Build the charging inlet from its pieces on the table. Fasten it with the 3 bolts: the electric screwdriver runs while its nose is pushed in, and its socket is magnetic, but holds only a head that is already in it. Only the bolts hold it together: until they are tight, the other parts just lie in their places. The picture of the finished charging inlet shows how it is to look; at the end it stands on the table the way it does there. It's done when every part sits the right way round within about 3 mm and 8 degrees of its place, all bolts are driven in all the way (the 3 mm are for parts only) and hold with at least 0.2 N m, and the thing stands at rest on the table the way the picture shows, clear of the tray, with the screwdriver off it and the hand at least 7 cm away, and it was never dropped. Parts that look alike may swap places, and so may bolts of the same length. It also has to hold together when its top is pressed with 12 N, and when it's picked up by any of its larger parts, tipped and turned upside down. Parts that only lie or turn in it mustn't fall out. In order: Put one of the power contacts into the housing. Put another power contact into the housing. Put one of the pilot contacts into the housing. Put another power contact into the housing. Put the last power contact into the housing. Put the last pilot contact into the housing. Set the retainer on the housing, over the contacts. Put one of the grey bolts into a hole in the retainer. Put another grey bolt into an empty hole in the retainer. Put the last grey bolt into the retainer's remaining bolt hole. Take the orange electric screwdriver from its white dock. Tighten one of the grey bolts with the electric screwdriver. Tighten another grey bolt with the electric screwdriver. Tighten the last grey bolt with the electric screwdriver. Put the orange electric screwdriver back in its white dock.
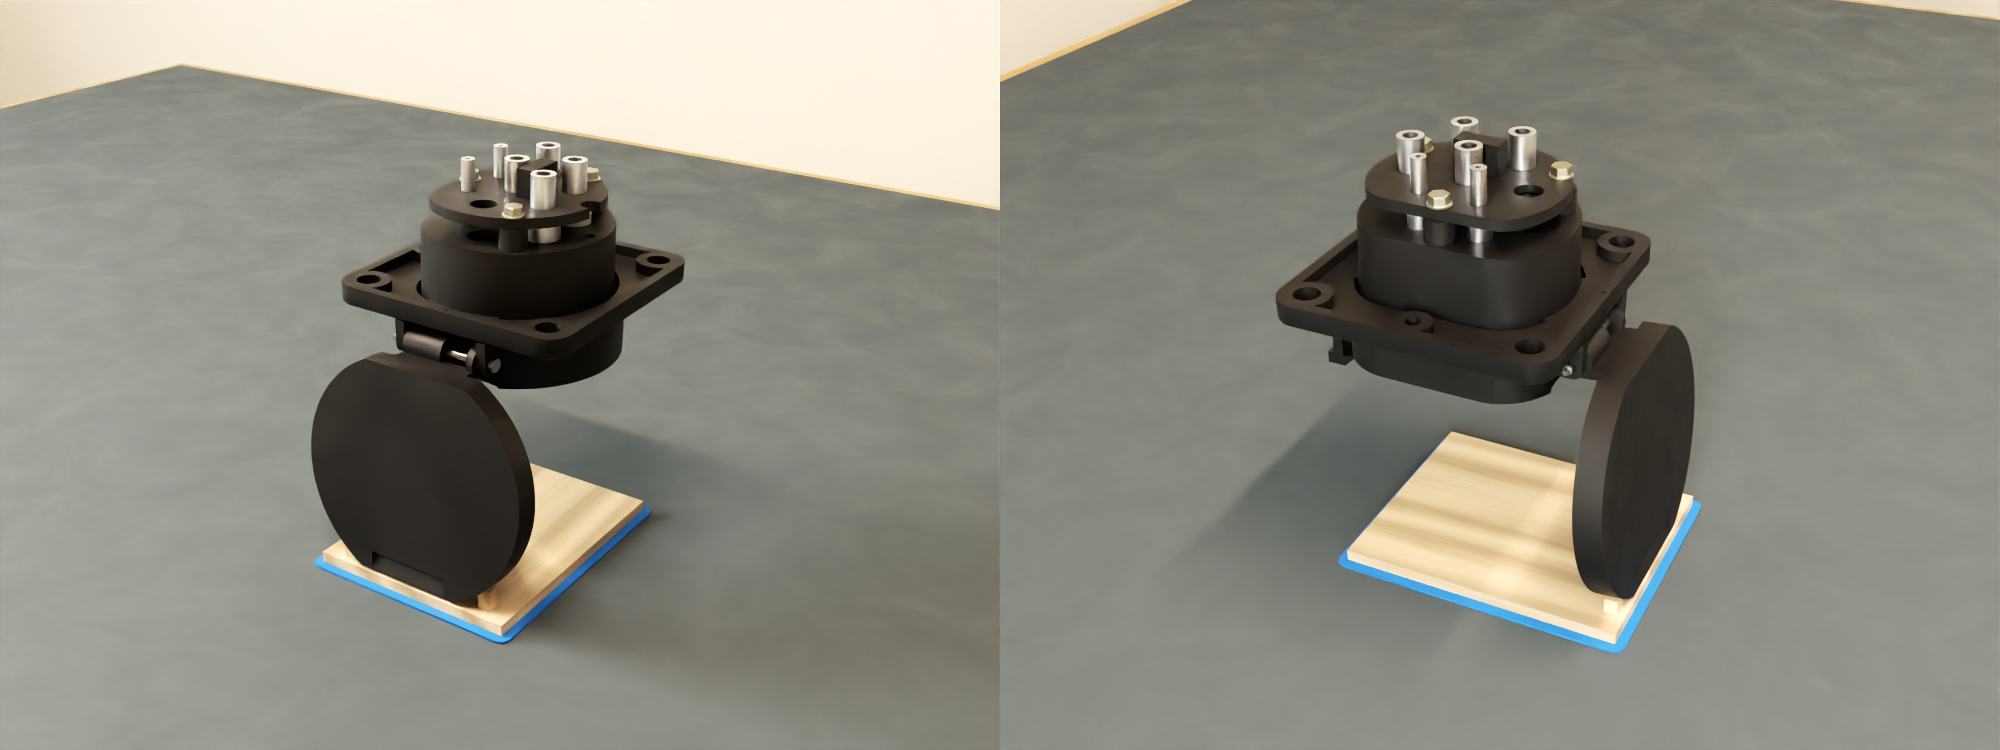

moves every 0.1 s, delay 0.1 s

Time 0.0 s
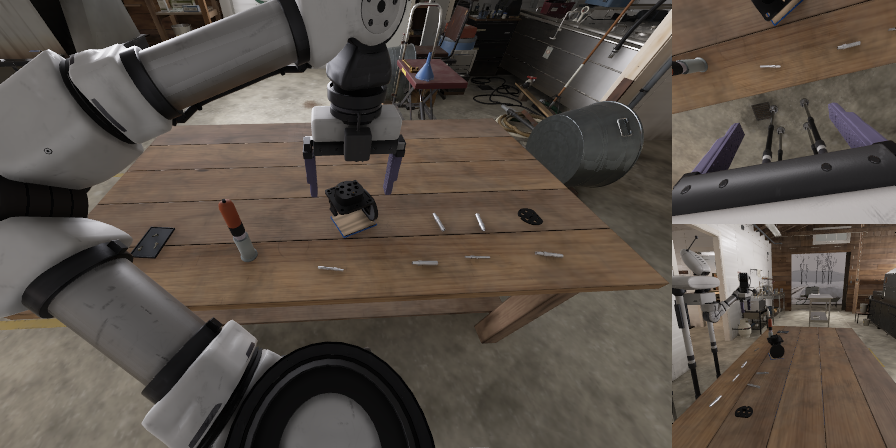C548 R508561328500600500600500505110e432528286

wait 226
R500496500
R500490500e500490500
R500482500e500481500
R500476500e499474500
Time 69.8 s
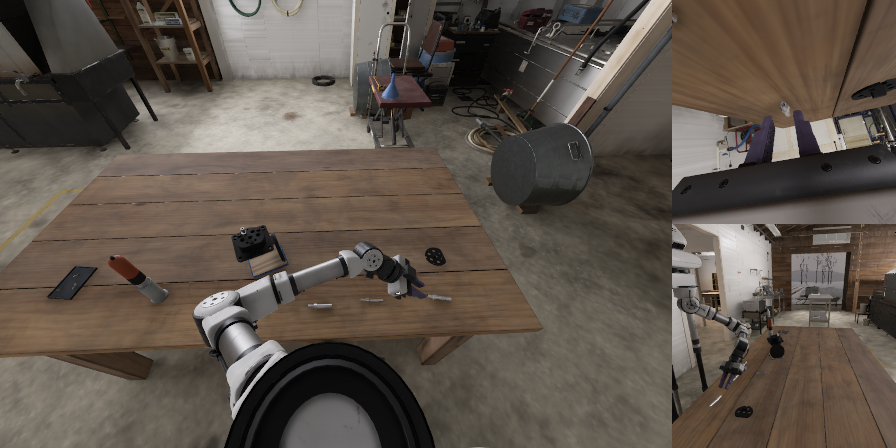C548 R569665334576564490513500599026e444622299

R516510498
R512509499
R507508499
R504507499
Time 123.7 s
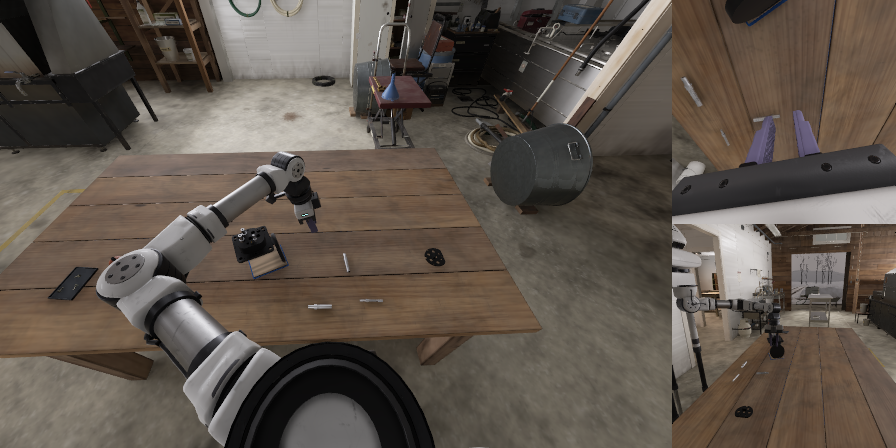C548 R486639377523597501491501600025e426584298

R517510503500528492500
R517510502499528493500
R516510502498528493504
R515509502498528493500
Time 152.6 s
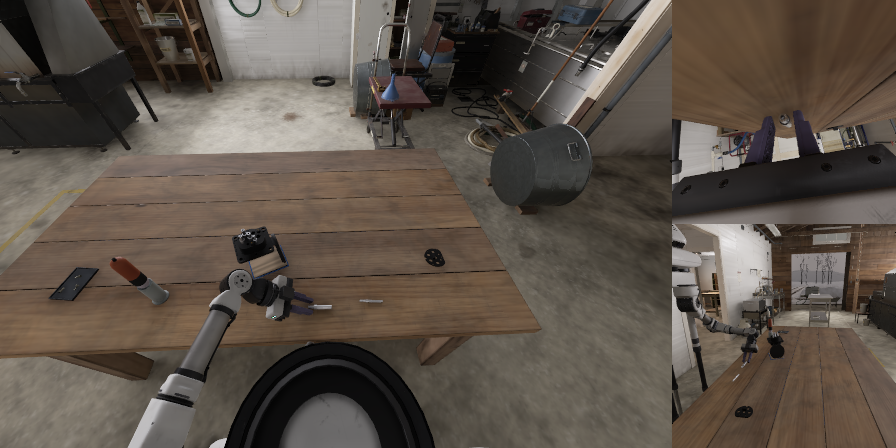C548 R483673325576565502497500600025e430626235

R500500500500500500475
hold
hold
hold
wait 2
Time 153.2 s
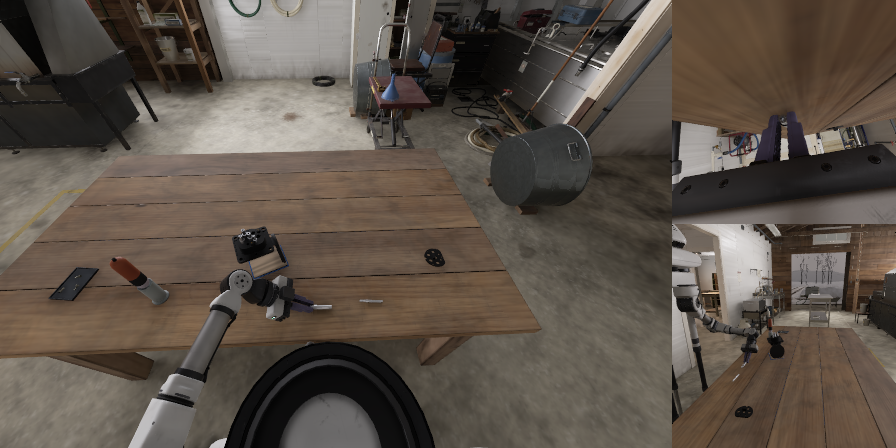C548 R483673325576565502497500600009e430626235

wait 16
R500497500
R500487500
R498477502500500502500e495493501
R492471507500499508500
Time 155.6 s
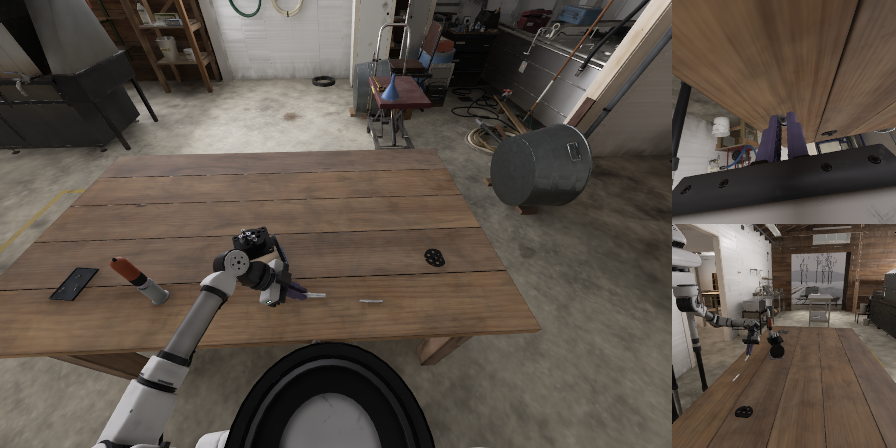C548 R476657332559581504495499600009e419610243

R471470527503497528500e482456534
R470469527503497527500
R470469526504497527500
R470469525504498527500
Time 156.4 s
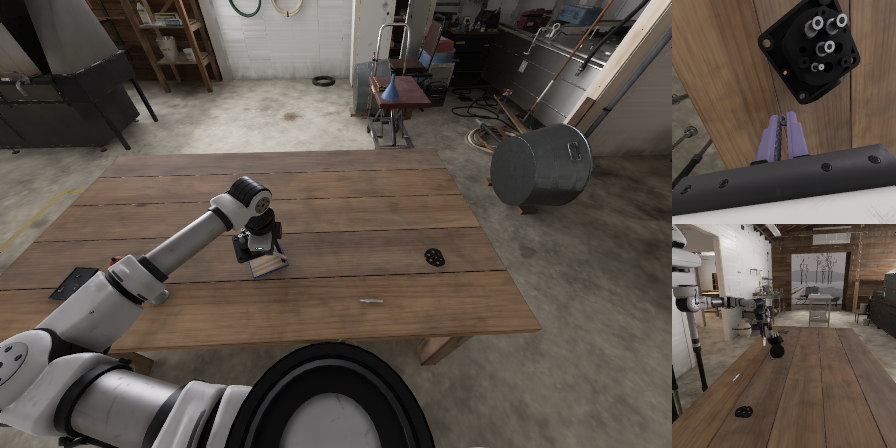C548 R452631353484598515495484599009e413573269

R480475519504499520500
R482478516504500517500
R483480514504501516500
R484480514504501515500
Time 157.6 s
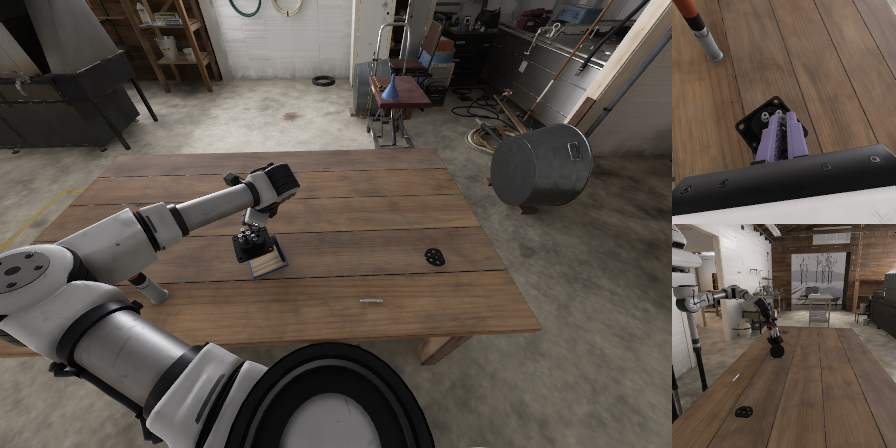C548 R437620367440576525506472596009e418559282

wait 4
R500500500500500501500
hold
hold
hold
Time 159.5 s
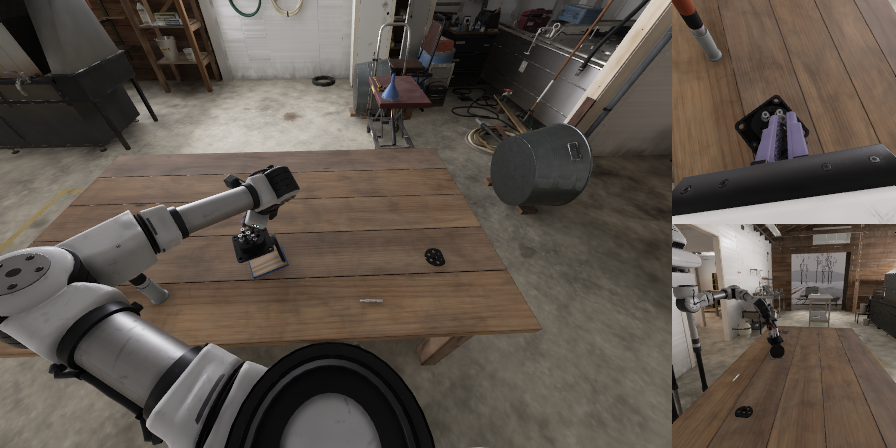C548 R437622367441576526507472596009e417561281

R500506499
R500505499
R500503500
R500502500
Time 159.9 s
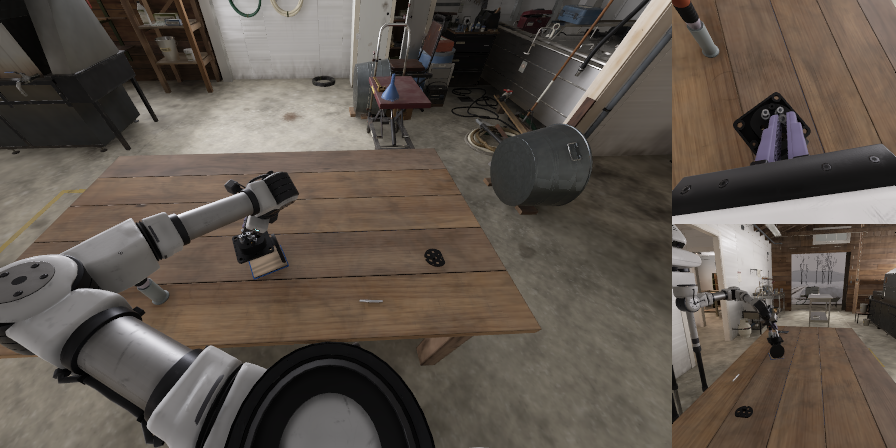C548 R437625367441576527507472596009e417563281

hold
R500502499
R499502498
R499502498498500500500
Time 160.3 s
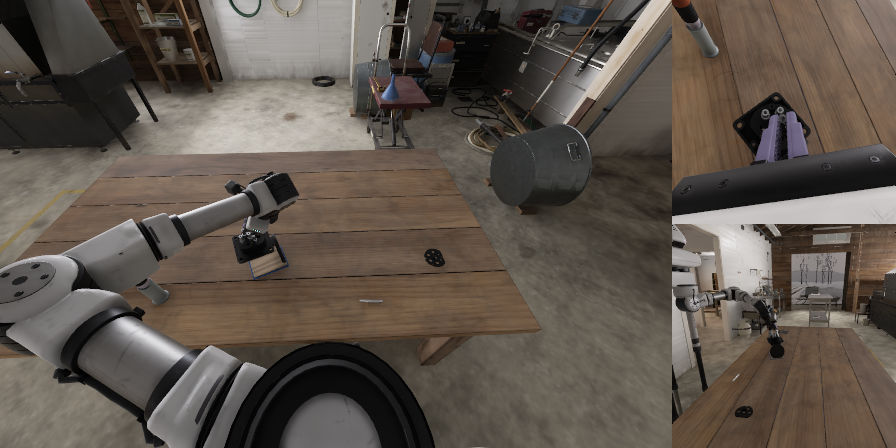C548 R437625366441576527507471595009e417563280

R499502499496500500500
R500502501493500500500
R501501502492500500500
R501501503491500500500
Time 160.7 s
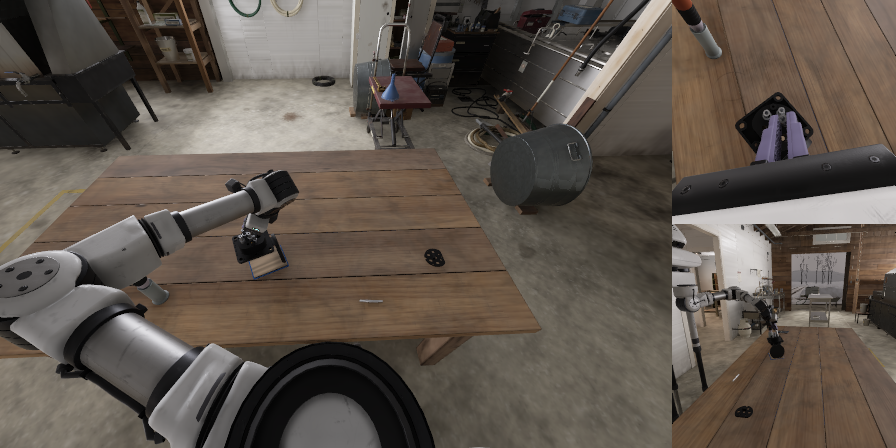C548 R437625367441578522507478597009e418562283

R501501503491500500500
R501501504491500501500
R501502504492500501500
R500501504493500500500
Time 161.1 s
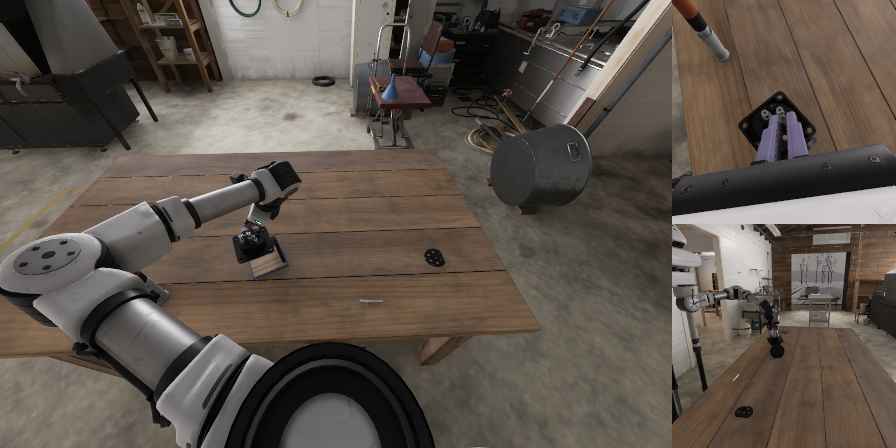C548 R437626369440579512507490599009e421561289

R500502503494500500500
R500502504495500500500
R500503504495500501500
R500504502
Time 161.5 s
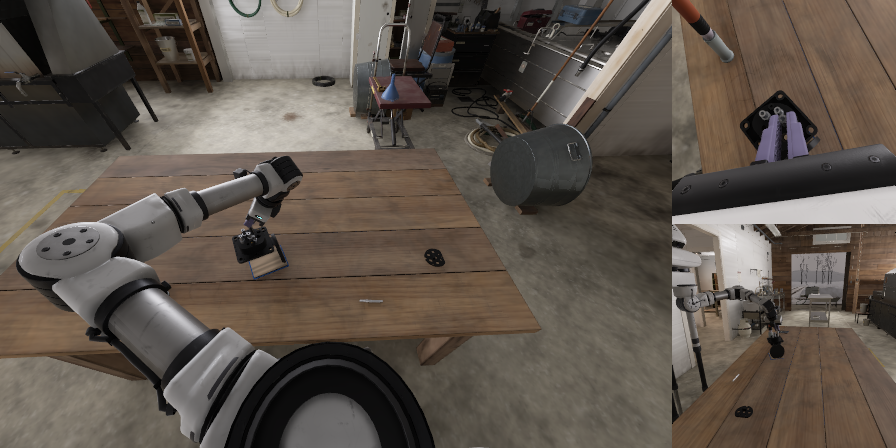C548 R437627370440580506507498600009e423561293

R500505501
R500506501
R501506501
R501507501
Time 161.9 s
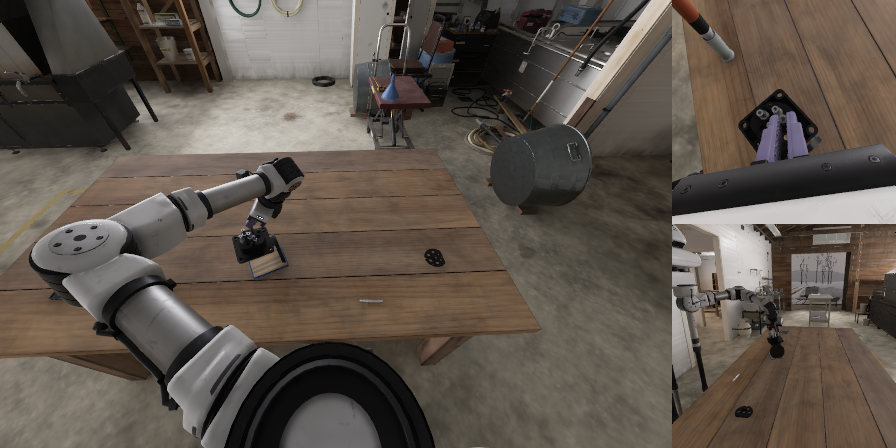C548 R437629370439579505507499600009e423562294

R500507500
R500506500
R500505500
R500506500
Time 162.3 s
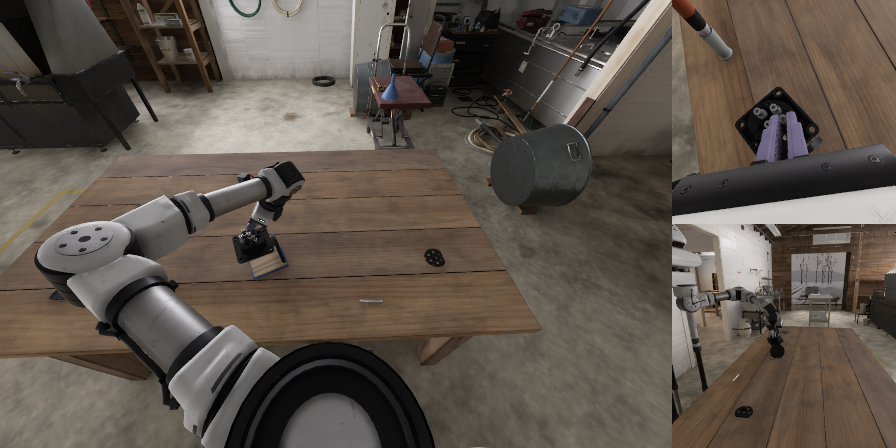C548 R437632370439579505507499600009e423563295

R500506500
R500506500
R500506500
R500506500
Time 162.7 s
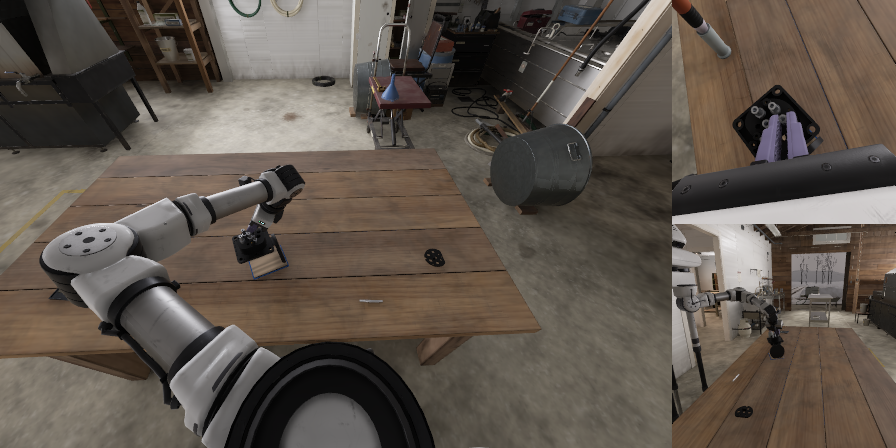C548 R437634370439579505507499600009e423565295

R501504500
R501503500e499506500
R500503500
hold
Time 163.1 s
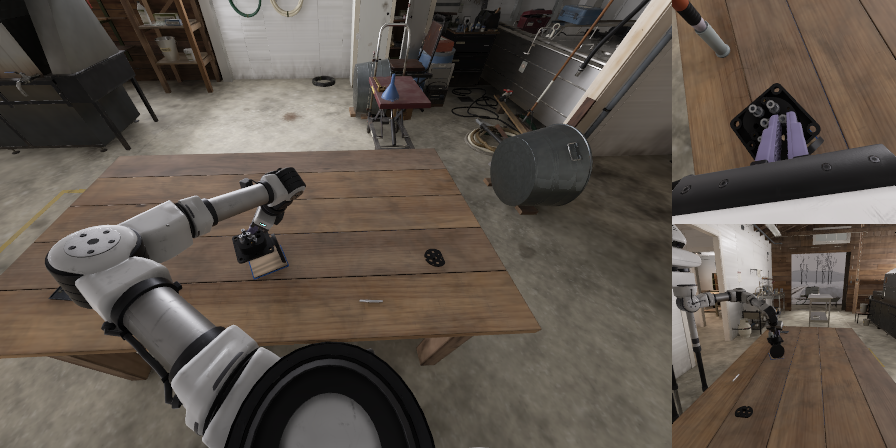C548 R437635370439579505507499600009e423566295

hold
hold
hold
R500502500500500499514
R500502500500500499505
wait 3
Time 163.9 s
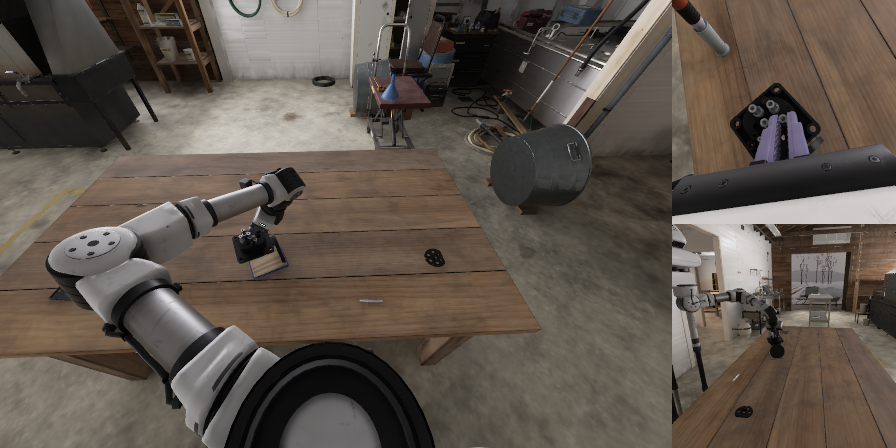C548 R437636370440580505507499600014e423567295

R500499500500500500500
hold
hold
hold
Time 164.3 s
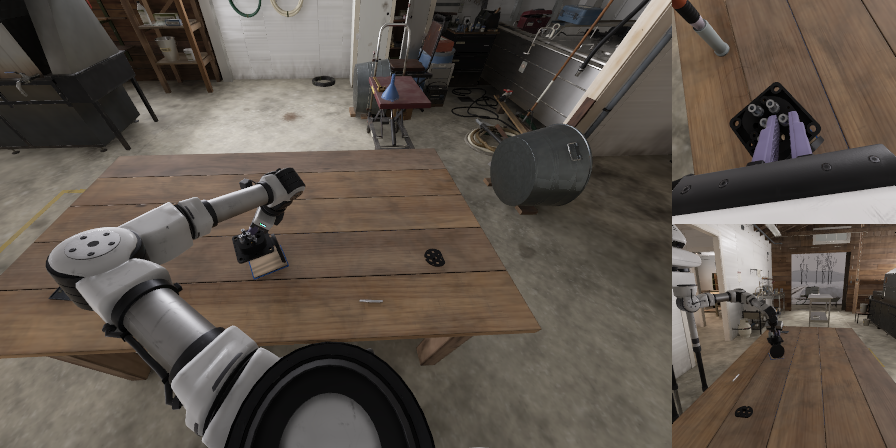C548 R437636370440580505507499600014e423566295

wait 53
R501496500
R502487500
R507478499
R513474497500500498500e503478501
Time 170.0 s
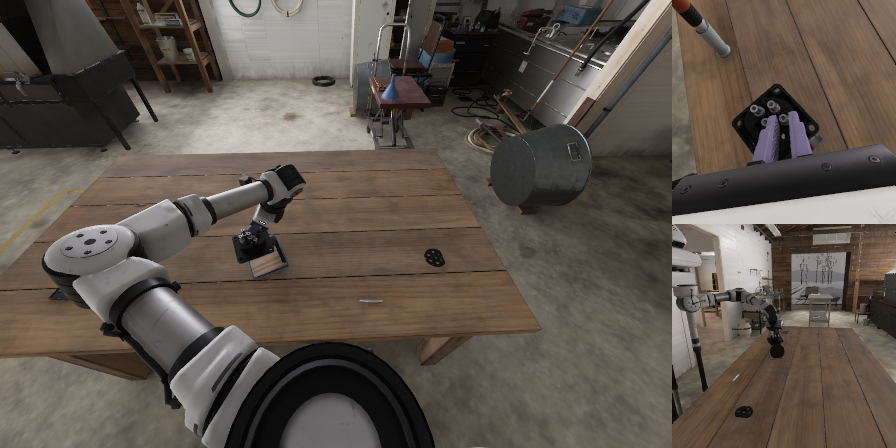C548 R438631370440580505507499600014e424564295

R523482493499500492504e502478498
R533502485498499483500
R541519478498499476500
R544526475498499472500
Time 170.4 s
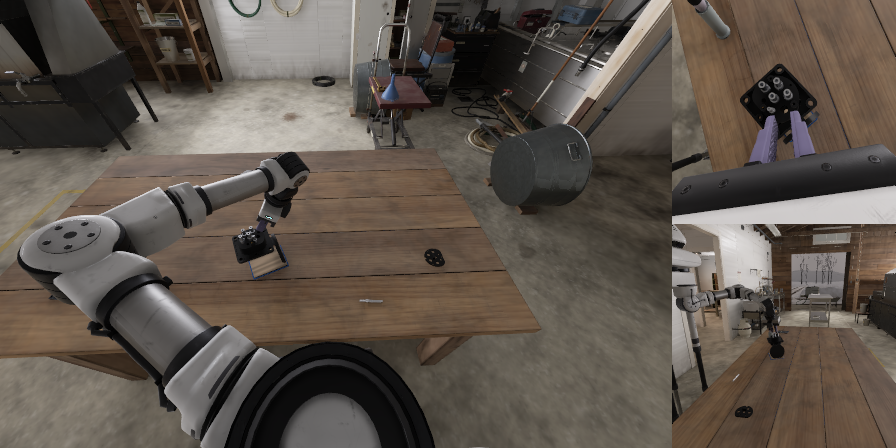C548 R451630365457590503506499600018e422562292

R545526475498499472500
R546526475498498471500
R547526474499498471500
R545525474499499471500
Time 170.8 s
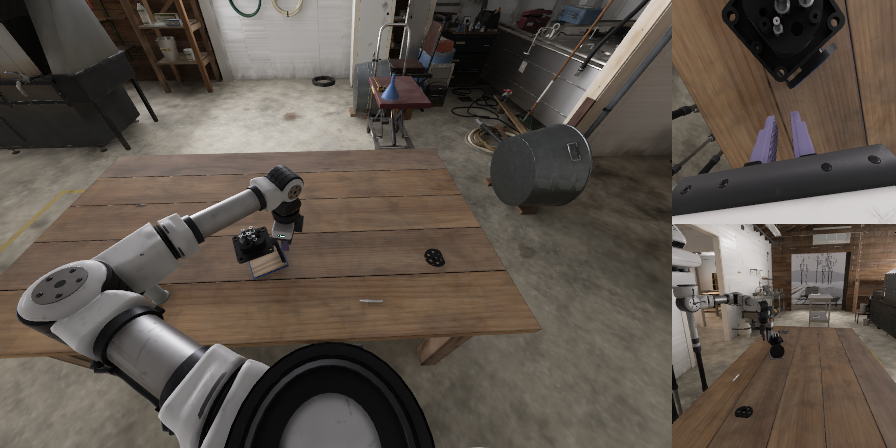C548 R470640354496600501504499600018e417577282

R544524474499499472505e496550470
R544523475498499472500
R544522475499499471500
R543520476499499471496
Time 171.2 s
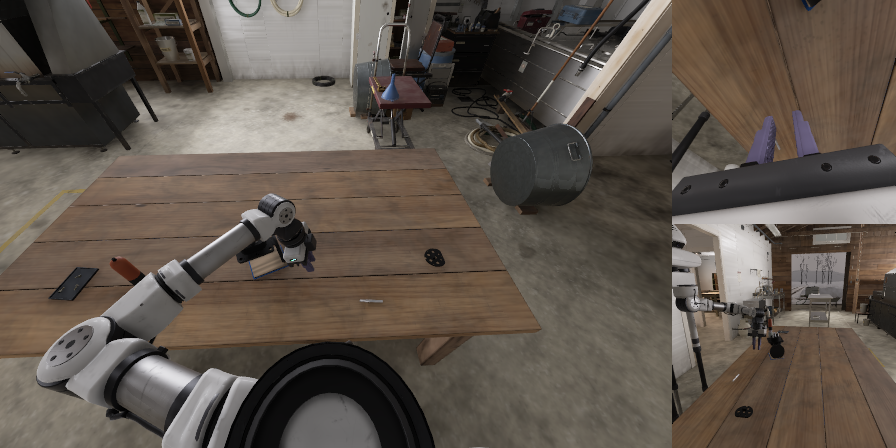C548 R488649344536593500502499600023e416597269

R543519476499499472500
R543519475499499472500
R541520477500499475500
R534521482500499481500e522540472
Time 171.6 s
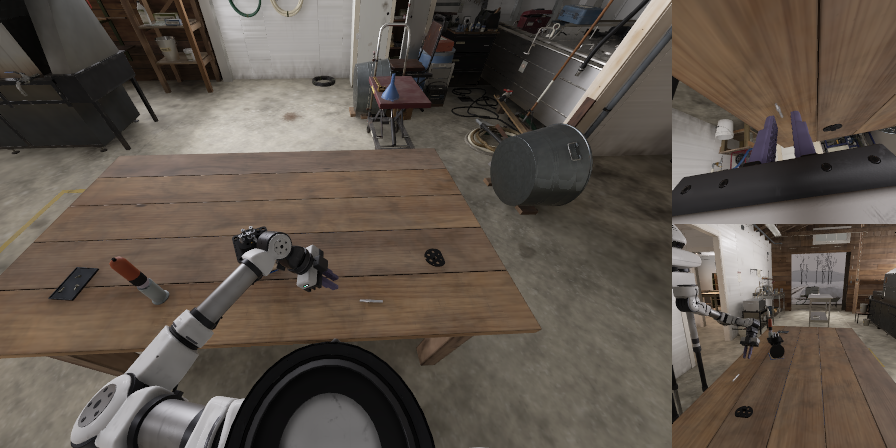C548 R506657334569573500501500600019e423617254

R525521489500500488500
R516519495500500494500
R508514498
hold
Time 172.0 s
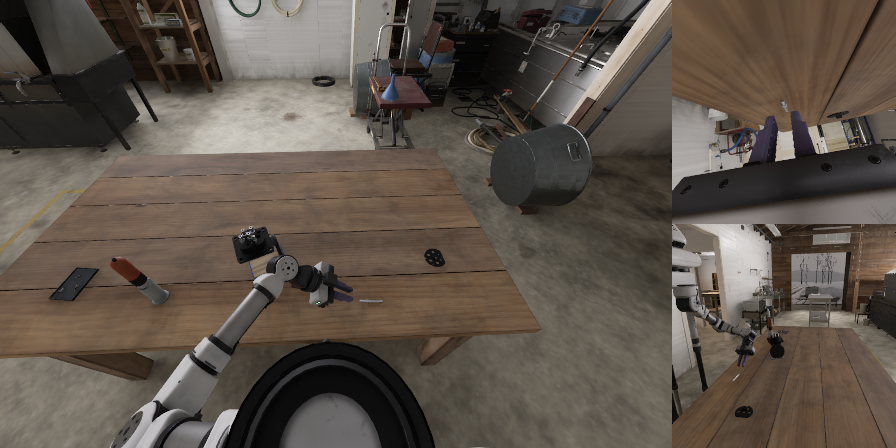C548 R514665331577564500500499600019e428626250

hold
R500500500
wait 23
R505503500
R512506499
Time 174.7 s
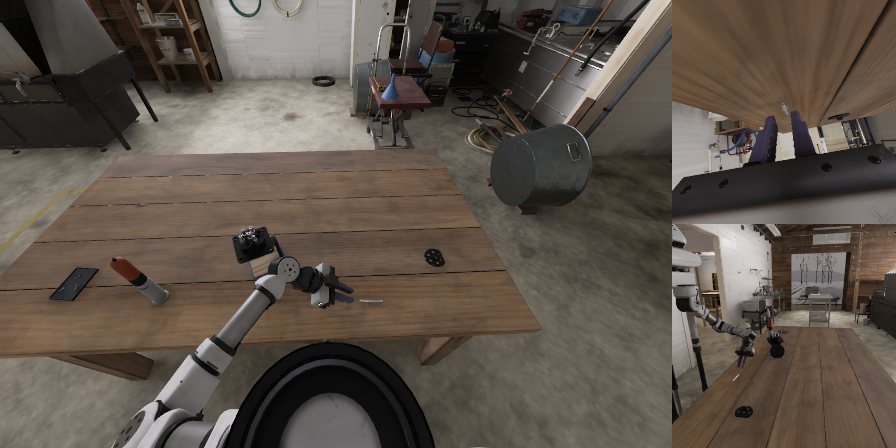C548 R514666331576565500500499600019e428626250

R517509499499501500500
R517509500
R514509500
R509508500e506507501
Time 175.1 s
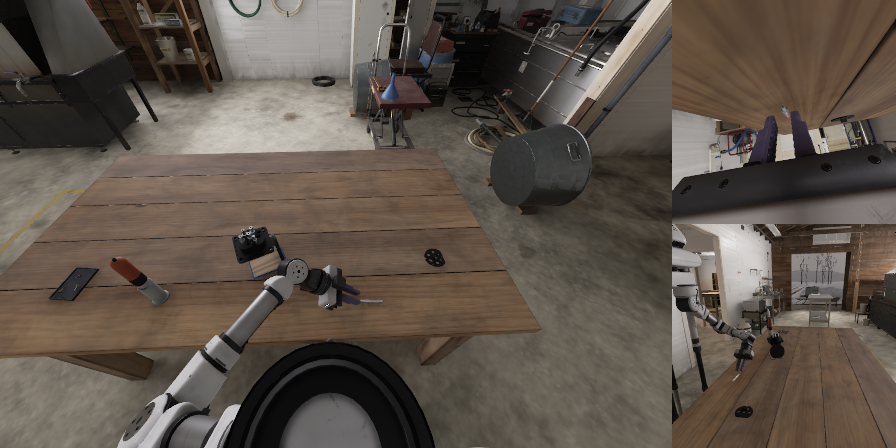C548 R520669331576565499501500600019e430628253

R505507500
R503507500
R502505500
hold
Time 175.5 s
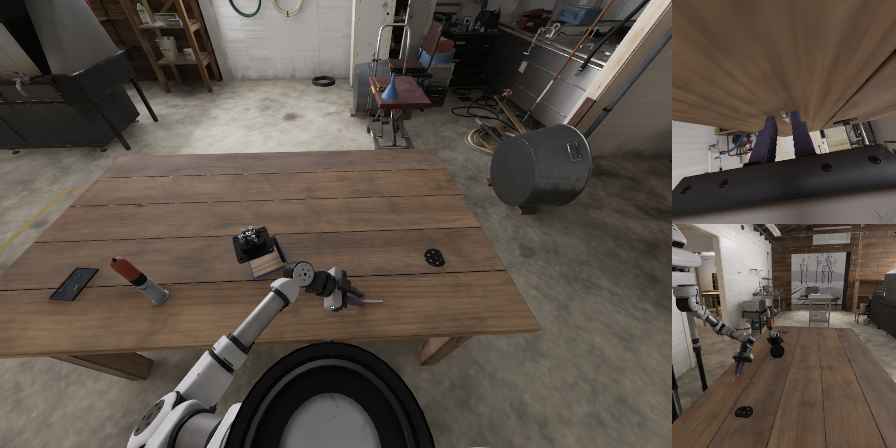C548 R523672331576565499501500600019e432630254

R500501500
R500500500500500500481
R500500500
hold
hold
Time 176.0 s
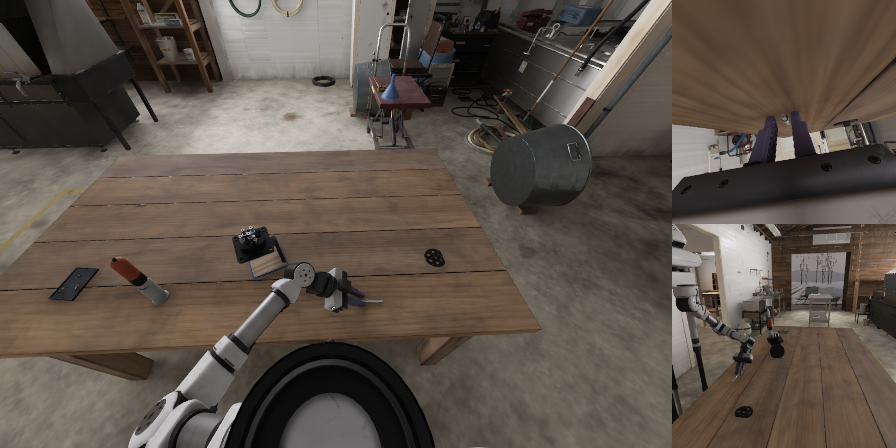C548 R523672331576565499501500600019e432630254

hold
hold
hold
hold
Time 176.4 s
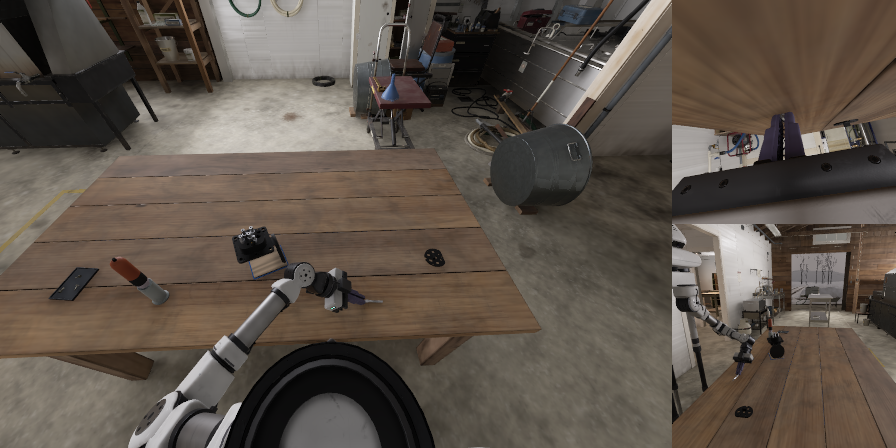C548 R523672331576565499501500600004e432630254

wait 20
R500497500
R500487500
R495477501500501502500
R483471503501503508500
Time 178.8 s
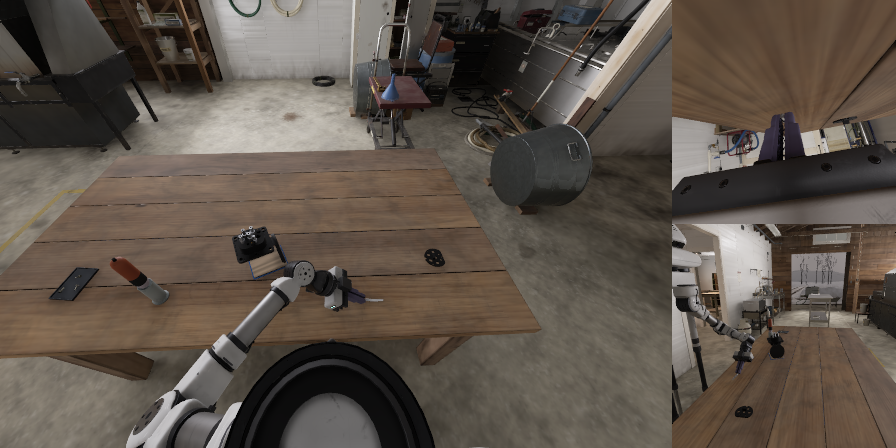C548 R522668331576565499501500600004e430628255

R470471505502505514500e481470516
R459473508504506519500
R452475510505507522500
R449475511506508523500
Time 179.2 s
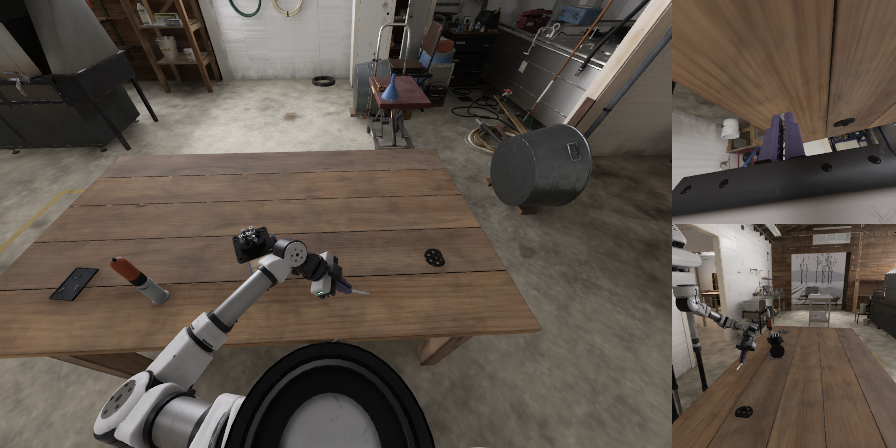C548 R506656334557582497510497599004e421613262

R449474511507509523500e483454513
R450473512509509523500
R450473513511509522500
R450474515513509521500
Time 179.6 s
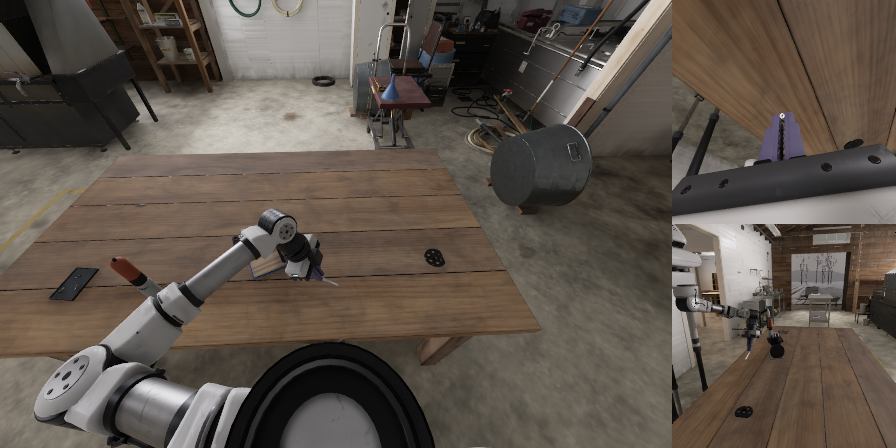C548 R485645339527596503525490596004e415594265

R449474515514509521500
R449473516515509520500e493471483
R450472516516510518500
R452472516517511517500
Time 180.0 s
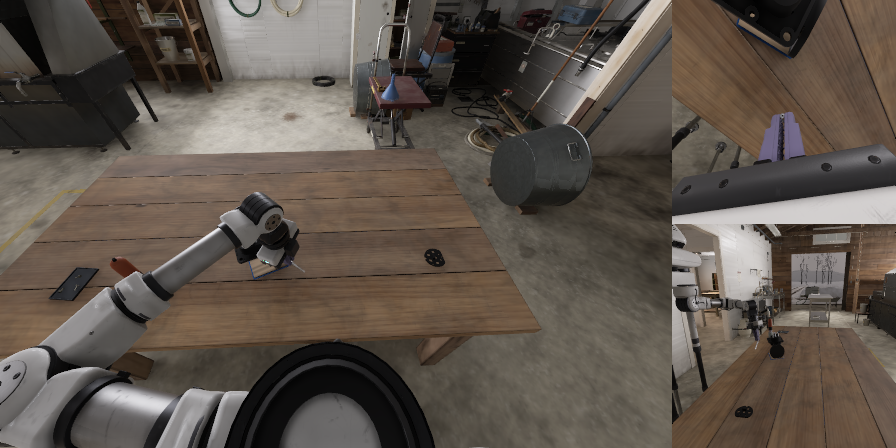C548 R464634345501597523542479588004e411581258

R455473515517510516500
R461476513516509513500
R468480511514508510500
R471482509513507508500
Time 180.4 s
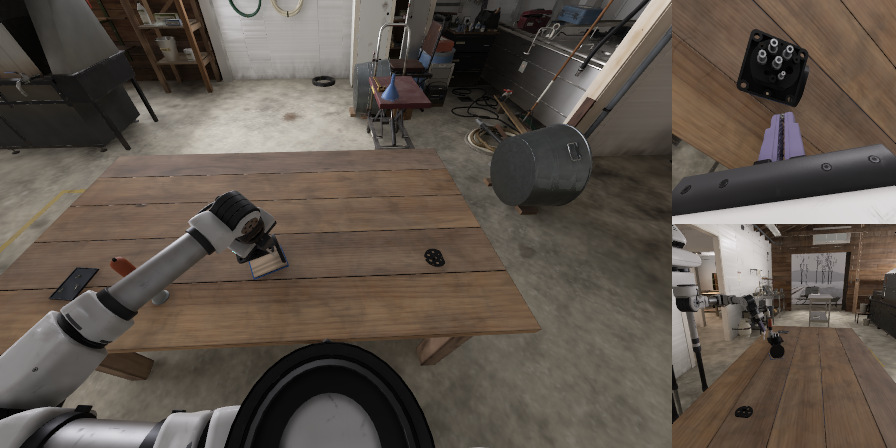C548 R448624351488589544558470576004e411576246

R473483508513507507500
R474483508512507507500e503508474
R475485509512507507500
R478494508511506506500
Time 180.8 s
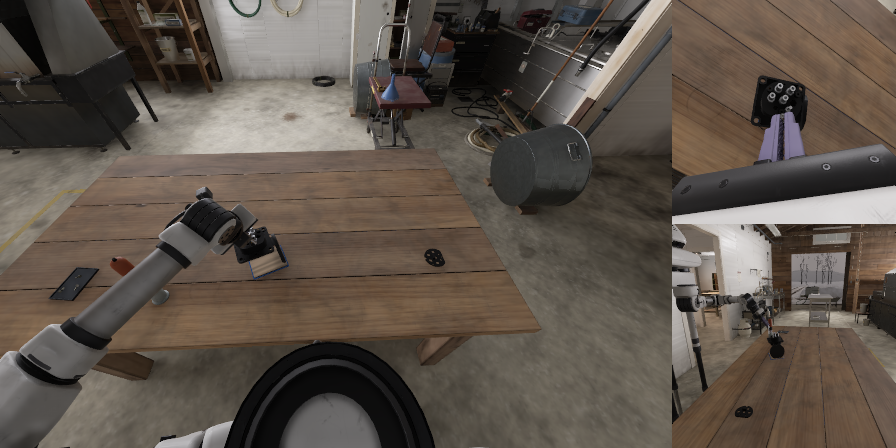C548 R437617354485578560569464563004e412579235

R483504506508505504500
R491511503505502502500
R498513501
R501509500
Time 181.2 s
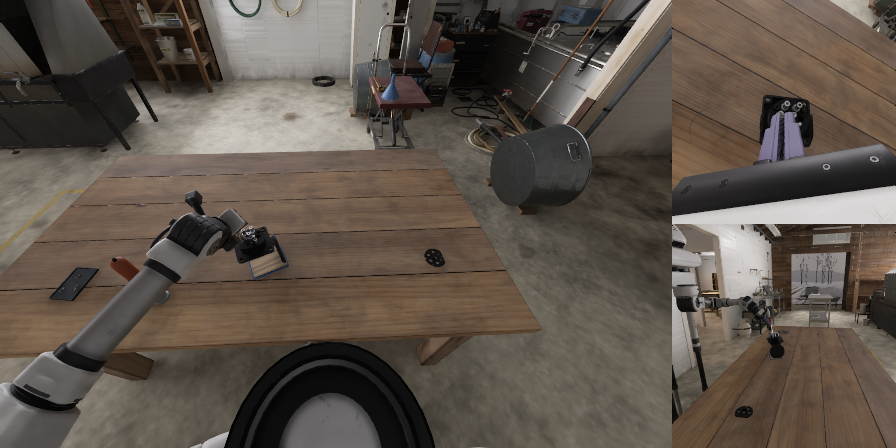C548 R432620356484572567573462557004e413584230

hold
hold
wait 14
R500502500
R499504500
